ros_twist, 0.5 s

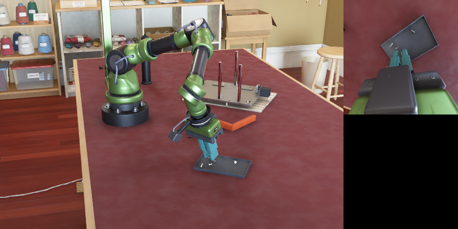R 189 -425 42, 31 20 -93, 55 -83 0, 11. Camera -162 -1522 617, 20 91 -37, 98 -22 -1

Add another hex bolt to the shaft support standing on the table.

twist: {linear: {x: -0.006, y: -0.004, z: -0.014}, angular: {x: 0.39, y: -0.51, z: 0.00}}
gripper: {position: 0.011}
